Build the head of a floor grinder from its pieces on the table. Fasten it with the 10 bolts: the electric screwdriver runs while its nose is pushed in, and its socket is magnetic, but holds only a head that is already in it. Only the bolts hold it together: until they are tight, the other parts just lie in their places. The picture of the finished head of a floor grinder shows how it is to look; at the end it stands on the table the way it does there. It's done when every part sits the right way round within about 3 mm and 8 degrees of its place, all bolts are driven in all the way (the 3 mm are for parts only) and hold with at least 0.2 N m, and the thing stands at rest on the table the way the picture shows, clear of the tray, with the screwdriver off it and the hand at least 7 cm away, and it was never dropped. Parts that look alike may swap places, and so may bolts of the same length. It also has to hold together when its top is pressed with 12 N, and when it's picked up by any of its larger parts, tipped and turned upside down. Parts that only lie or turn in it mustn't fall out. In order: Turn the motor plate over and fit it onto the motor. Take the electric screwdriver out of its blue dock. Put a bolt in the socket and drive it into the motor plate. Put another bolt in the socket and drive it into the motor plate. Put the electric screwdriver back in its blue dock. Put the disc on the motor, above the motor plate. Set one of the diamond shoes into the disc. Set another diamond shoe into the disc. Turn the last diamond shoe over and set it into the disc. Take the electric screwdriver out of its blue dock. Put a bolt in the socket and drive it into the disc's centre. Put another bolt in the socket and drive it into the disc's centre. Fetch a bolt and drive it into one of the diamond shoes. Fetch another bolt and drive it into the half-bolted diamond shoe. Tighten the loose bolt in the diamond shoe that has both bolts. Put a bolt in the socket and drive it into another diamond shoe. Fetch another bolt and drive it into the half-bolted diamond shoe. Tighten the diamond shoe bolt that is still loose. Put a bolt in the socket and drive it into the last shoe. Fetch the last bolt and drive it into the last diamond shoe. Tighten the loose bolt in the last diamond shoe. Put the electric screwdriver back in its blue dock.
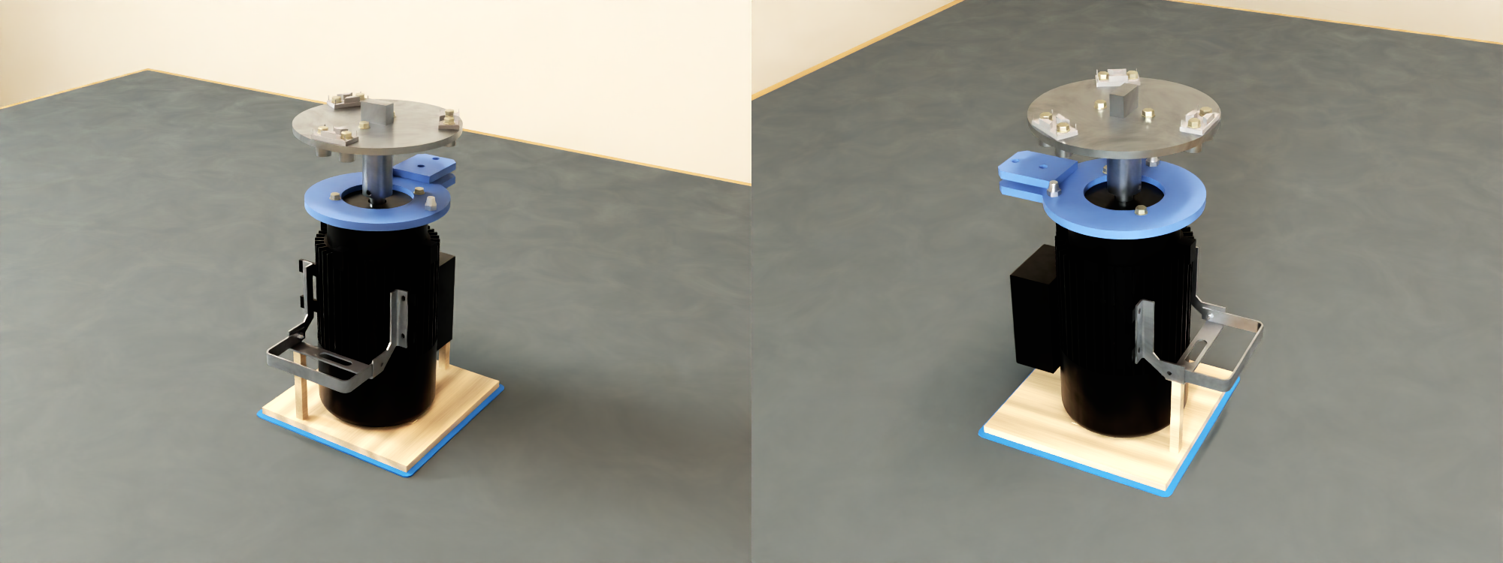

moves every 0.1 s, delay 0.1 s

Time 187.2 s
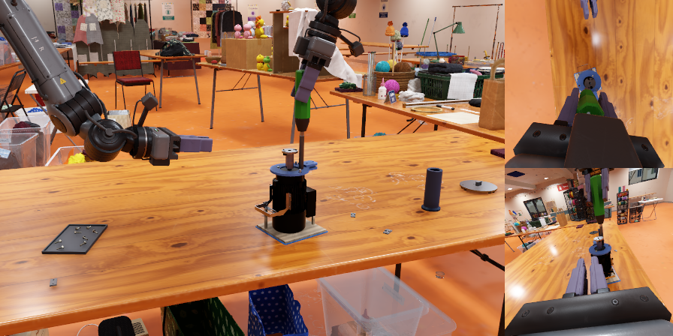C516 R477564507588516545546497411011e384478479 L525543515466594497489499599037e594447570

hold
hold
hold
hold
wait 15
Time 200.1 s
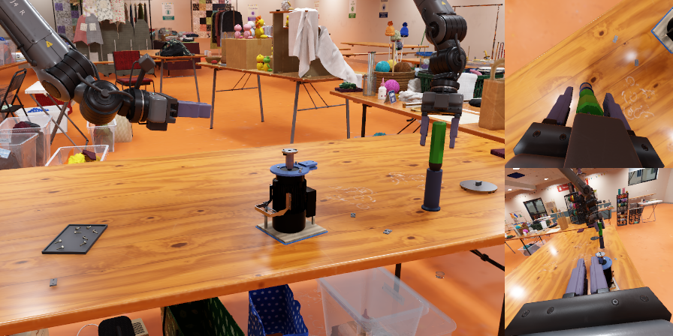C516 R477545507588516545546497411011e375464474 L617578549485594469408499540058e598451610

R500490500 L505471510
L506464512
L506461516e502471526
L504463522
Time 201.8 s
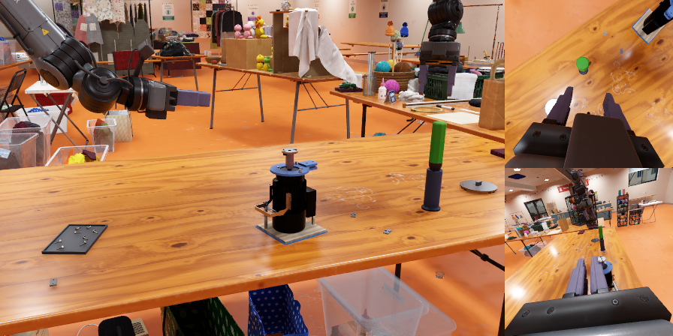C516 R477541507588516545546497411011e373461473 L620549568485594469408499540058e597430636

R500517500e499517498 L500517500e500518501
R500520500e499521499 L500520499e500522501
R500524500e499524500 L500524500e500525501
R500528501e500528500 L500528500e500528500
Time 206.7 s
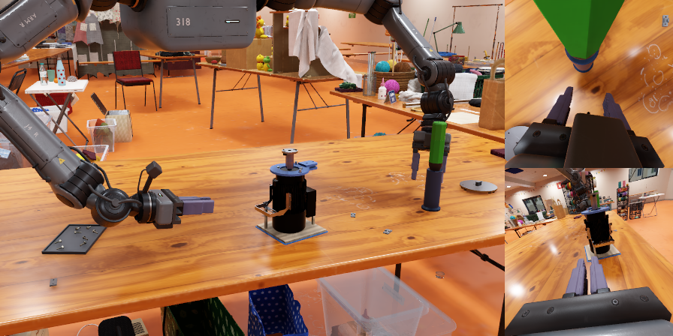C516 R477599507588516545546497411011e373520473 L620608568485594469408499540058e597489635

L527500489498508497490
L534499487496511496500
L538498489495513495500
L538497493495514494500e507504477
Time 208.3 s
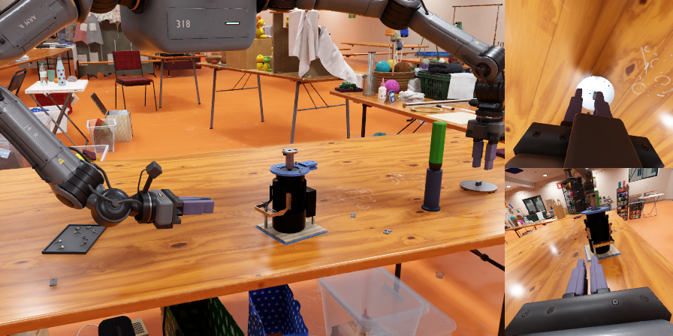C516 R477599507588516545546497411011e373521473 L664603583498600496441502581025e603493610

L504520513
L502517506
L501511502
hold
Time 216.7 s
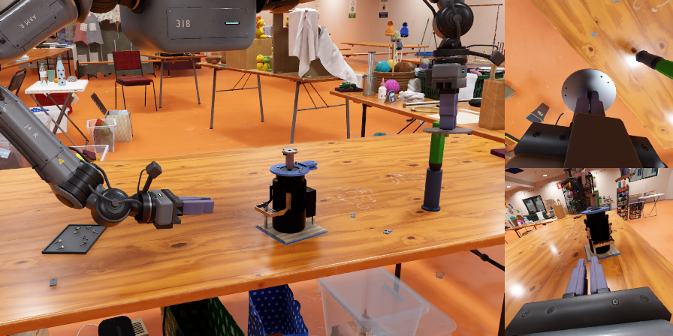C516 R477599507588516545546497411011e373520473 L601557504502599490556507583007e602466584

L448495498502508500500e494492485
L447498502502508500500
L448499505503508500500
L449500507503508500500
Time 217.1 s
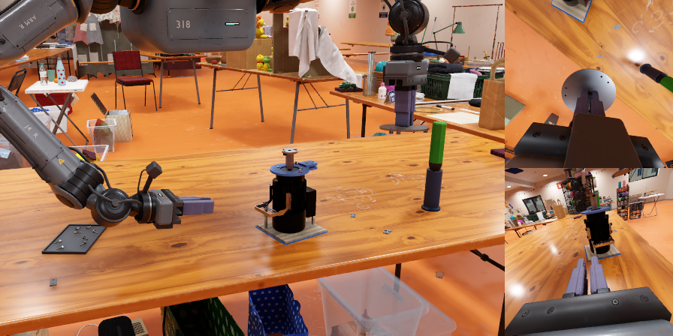C516 R477599507588516545546497411011e373521473 L577555504502600493566504575007e599463577

L449502509502508500500e492493481
L449504512502507500500e488487478
L449504513502507500500
L449505513502507501500
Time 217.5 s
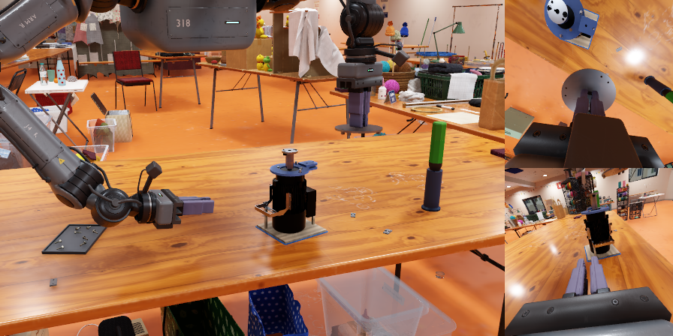C516 R477599507588516545546497411011e373520473 L554557508502600496575501567007e595459568

L449505513502507501500e484499472
L452504513502506500500
L455504513502505500500
L462506511502504501500
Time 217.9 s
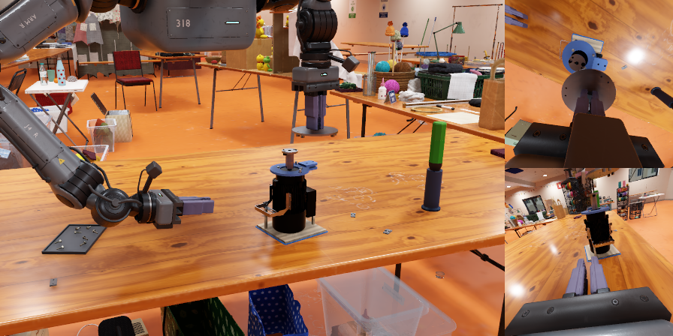C516 R477599507588516545546497411011e373520473 L532559514501600499581500559007e588459556

L472508508
L484512504500501500500
L494516502
L499515500
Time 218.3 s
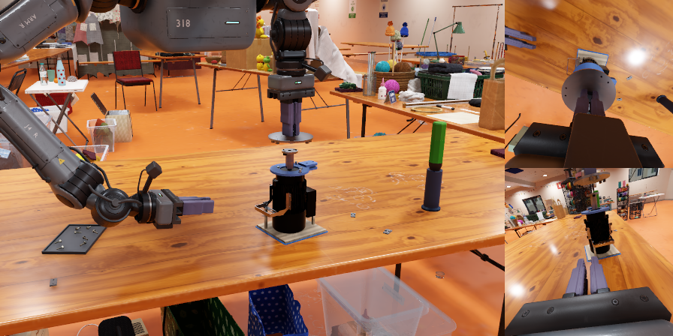C516 R477599507588516545546497411011e373520473 L521564518501600500583499556007e582462546

L500512500
L500506500
L500501500
hold
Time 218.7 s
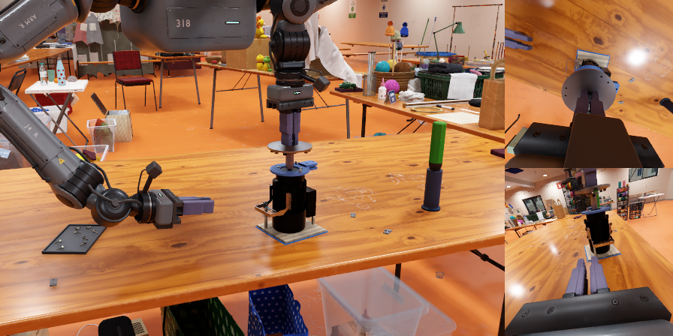C516 R477599507588516545546497411011e373520473 L521569518501600500583499556007e582467545

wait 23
L500500500
L500501500
L500502499
L501502499
L501502500500500499500
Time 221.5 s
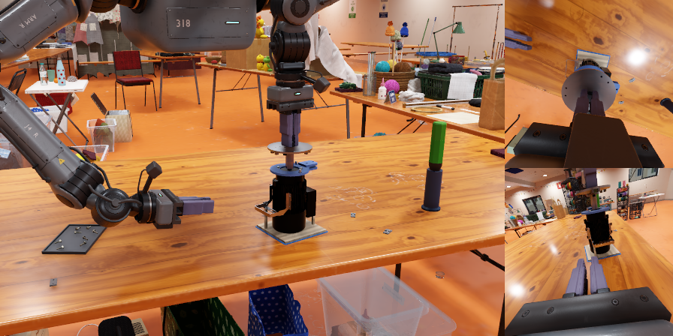C516 R477599507588516545546497411011e373520473 L521569517501600500583499556007e582467545

L500502500
L500502500
hold
hold
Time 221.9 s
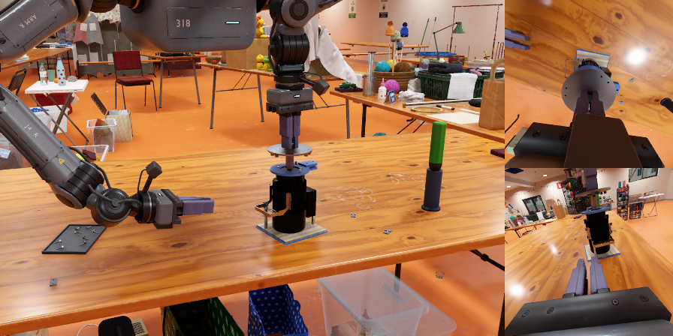C516 R477599507588516545546497411011e373520473 L521570517502600500583499556007e581468544

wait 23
L500500500500500500515
L500501500
hold
hold
hold
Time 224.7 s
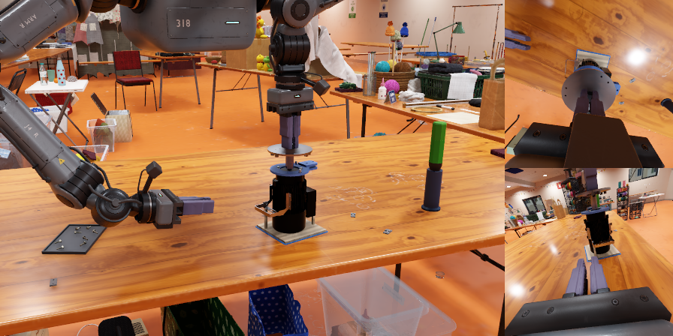C516 R477599507588516545546497411011e373520473 L521571517501600500583499556013e581468544

hold
L500500500
L500497500
L500492500
L501485499e499486502
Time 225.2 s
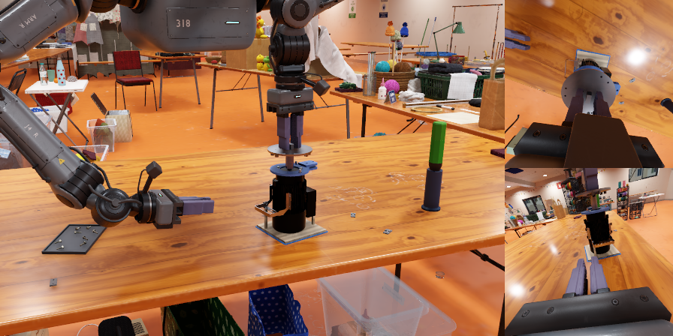C516 R477599507588516545546497411011e373520473 L521570517501600500583499556022e581468544

L503479497
L510483492500498500500
L518493485500494500500
L522500480500489500500
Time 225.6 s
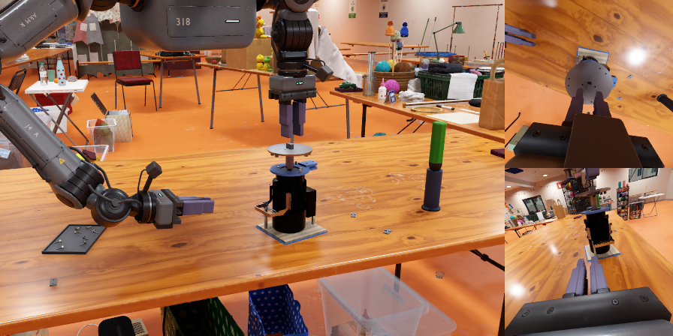C516 R477599507588516545546497411011e373520473 L523563516501600500582499557022e582462546

L523504480500485500500
L522506483500482500500
L522507484500481500500
L521507485500482499500
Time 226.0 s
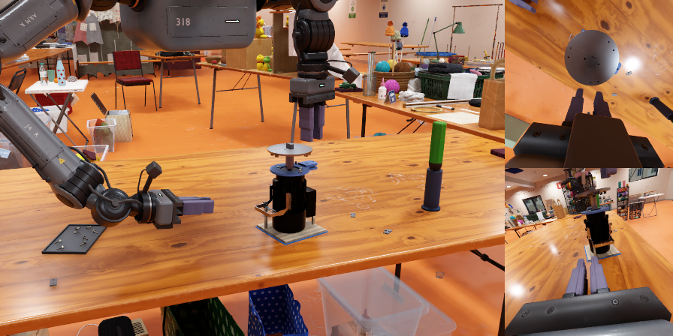C516 R477599507588516545546497411011e373520473 L533564507501600501567499574022e585464550

L520507486500482499500
L520508488499482500500
L520510491499482500500
L519510492500482500500e503506504
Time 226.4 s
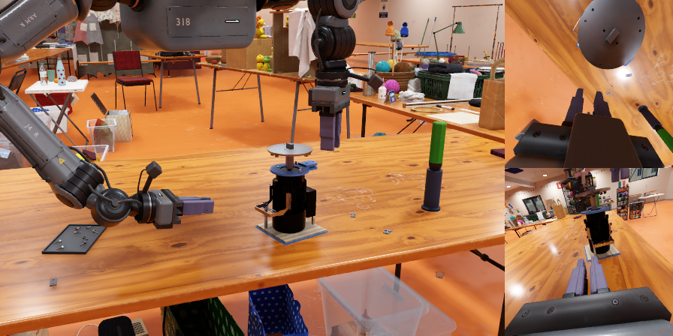C516 R477599507588516545546497411011e373520473 L543568501501600501544499590022e587467551

L518510493500482500500
L518511494499481500500
L518512496499481500500
L518513498500482500500
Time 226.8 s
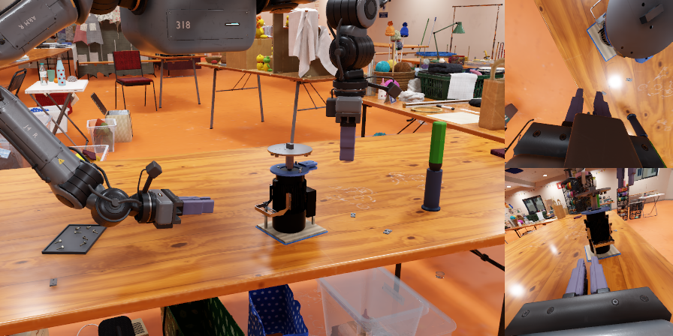C516 R477599507588516545546497411011e373520472 L551572497501600501516499599022e589471553

L518513499500482500500
L517514501500482500500
L516515502500482500500
L515516504500482500500
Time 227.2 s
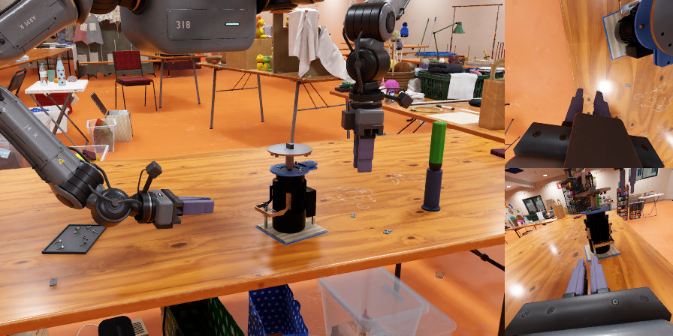C516 R477599507588516545546497411011e373521473 L560578497500600501488499599022e591476556

L515516505500482499504e505508507
Re501499500 L515517507500482499500
L515517509500482500500
L515517510499482500500
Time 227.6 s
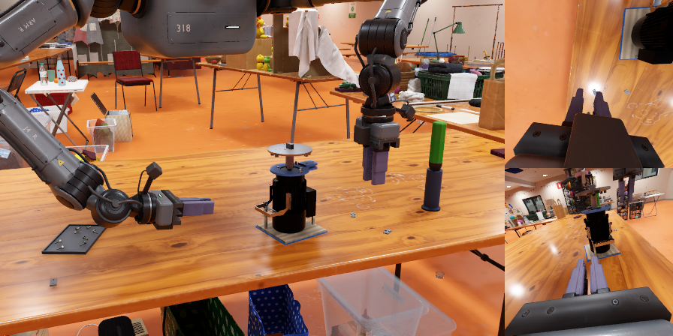C516 R477599507588516545546498411011e372521472 L567586500500600501461499592022e593480559

L514520512500482500497
L513519513500482500500
L513520514499482500500
L514524516499483500500
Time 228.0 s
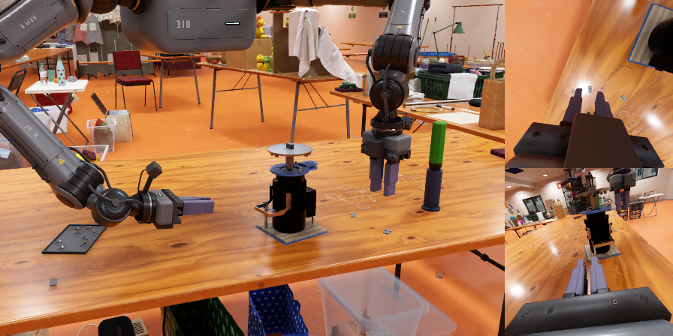C516 R477599507588516545546497411011e373520472 L573594505500600501436499577026e596486564

L514528517500485500500
L511531514500490500500
L508532509
L504527506500499500500
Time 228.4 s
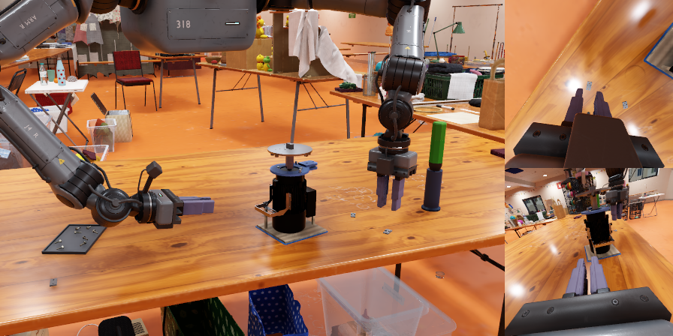C516 R477599507588516545546497411011e373520472 L579606512500600500421500561023e597493570

L501517503
L501509501
hold
hold
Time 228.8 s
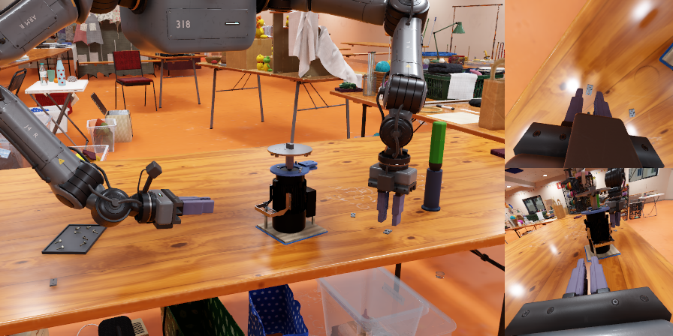C516 R477599507588516545546497411011e373520472 L580615514500600500420499561023e596498570

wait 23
L500501500
L499505500
L498509500
L498511501
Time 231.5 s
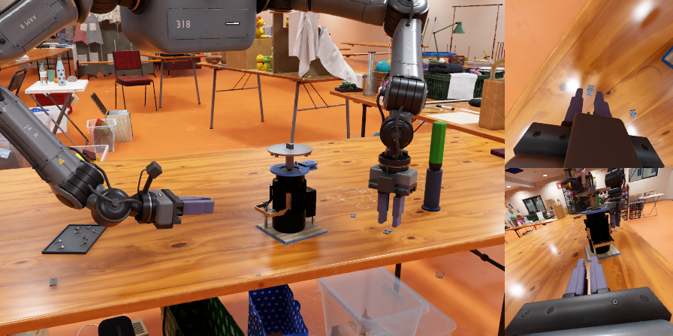C516 R477599507588516545546497411011e373520472 L581616513500600500420500561023e596499570

L499509501
L500506500
L500504499
hold
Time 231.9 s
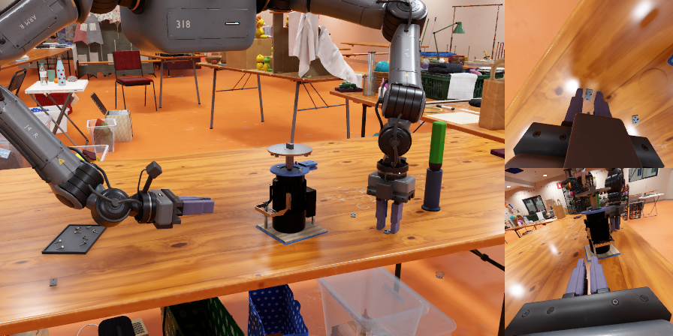C516 R477599507588516545546497411011e373520472 L580620514500600500420499561023e595501569

L500501500
L500501500500500500477
hold
hold
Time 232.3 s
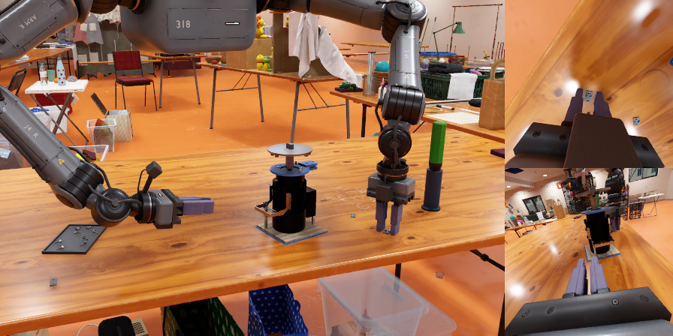C516 R477599507588516545546497411011e373520472 L580621514500600500421499561023e595502569

hold
hold
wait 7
L500499500
L501496500
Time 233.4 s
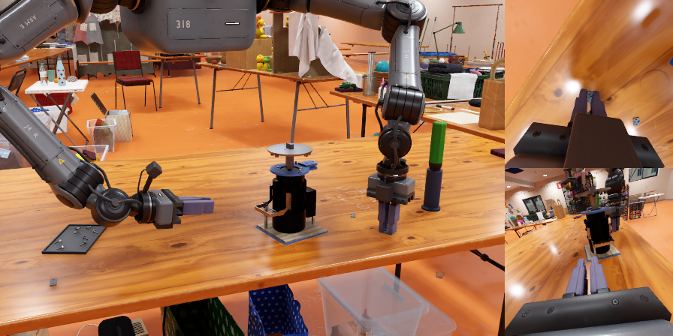C516 R477599507588516545546497411011e373520472 L580621514500600500421499561011e595502568

L501492500
L500486500
L499483500e504487502
L500486500
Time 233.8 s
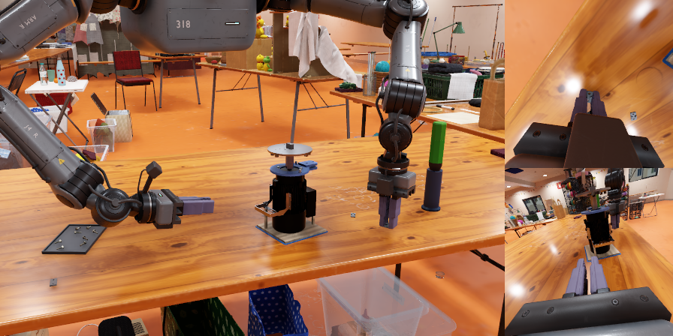C516 R477599507588516545546497411011e373520472 L580616514500600500420500561011e596500570

L501491500
L500495500
hold
hold
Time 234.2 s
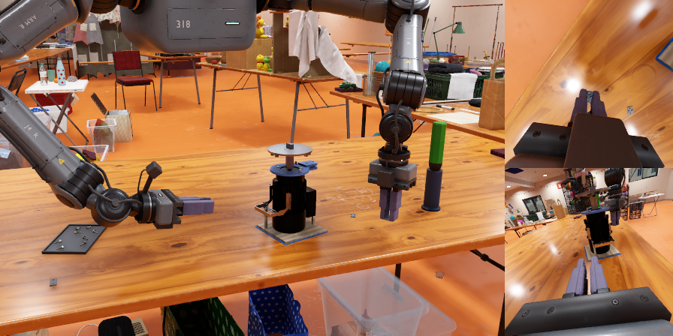C516 R477599507588516545546497411011e373520472 L580612514500600500420499561011e597497570

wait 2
R500497500 L500498500
R500493500 L500493500e500493500
R500489500 L500488500
R500484499e501483501 L500484500e499484499
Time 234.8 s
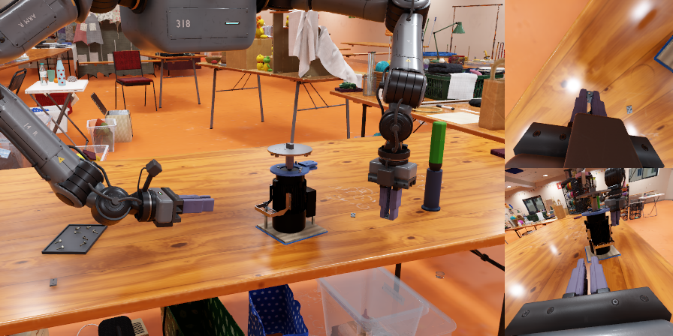C516 R477598507588516545546497411011e373519472 L580611514500600500420499561011e597495570

R500480500e502478501 L500481501e499478499
R500476500e502474502 L500476499e498474499
R500474500e502472503 L500473499e498473500
R500470500e502468503 L499470500e498470500
